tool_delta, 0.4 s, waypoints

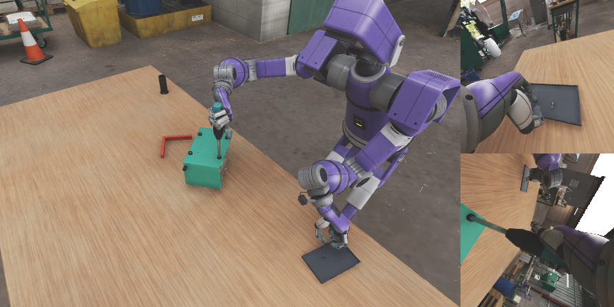R -78 566 787, -69 37 -63, 69 7 -72, 0, tips 64 96 78, 21 31 78, 5 29 71, -11 24 53. L 298 820 527, -14 96 -23, -87 -1 50, 3, tips 18 -34 106, 18 -60 108, 6 -43 74, -10 -40 66. Base. Camera 845, 0 65 76, 100 0 0

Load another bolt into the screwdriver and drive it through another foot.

R499500503500499500500t500499501i501500492m501501493r500503498 L500500500t500499500i500500499m500500499r500500500
